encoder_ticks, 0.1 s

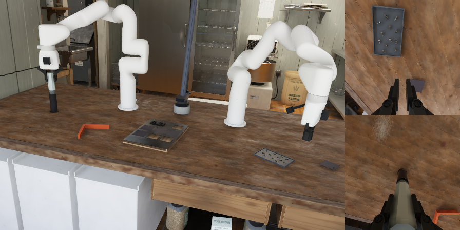R joints 14 -15 -67 127 -16 60 114, 298 -690 203, 0 0 -100, -37 93 0, 34. L joints 68 -33 -101 120 -39 59 -128, 421 643 135, 0 -1 -100, -91 42 0, 14. Camera 1652 373 604, -91 -24 -35, -27 96 5
2205,1880,1289,3493,1871,2732,3343,34,2816,1667,897,3416,1608,2722,592,14

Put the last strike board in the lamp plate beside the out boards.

2204,1880,1290,3493,1870,2731,3345,0,2894,1598,809,3316,1557,2751,520,14
